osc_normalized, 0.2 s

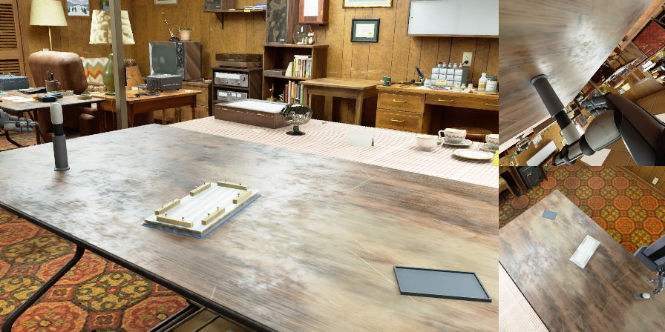R 495 20 153, 92 -37 -17, 30 90 -31, 81, tips 13 -10 103, 18 89 104, 3 90 105, -10 90 102. Base. Camera -233 -1338 438, 77 58 -27, 60 -80 1

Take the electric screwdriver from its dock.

[0.015, 0.087, -0.033, 0.000, 0.000, 0.000, -1.00, 0.000, 0.000, 0.000, 0.000, 0.000, 0.000, 0.000, 0.000, 0.000, 0.000, 0.000, 0.000, 0.000, 0.000, 0.000]
